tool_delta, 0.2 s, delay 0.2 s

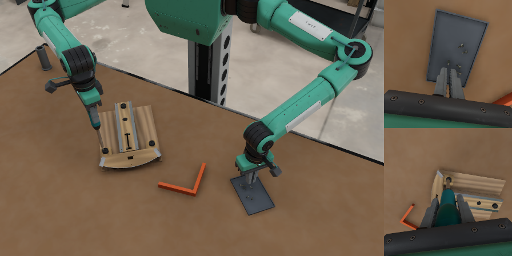R -313 797 808, 0 100 0, -53 0 85, 34. L 192 993 702, 0 100 0, -93 0 -37, 6. Base. Camera 1034, 0 73 69, 100 0 0

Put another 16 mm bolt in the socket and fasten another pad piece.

R494502503500500500467 L500500500500500500502 B500500500
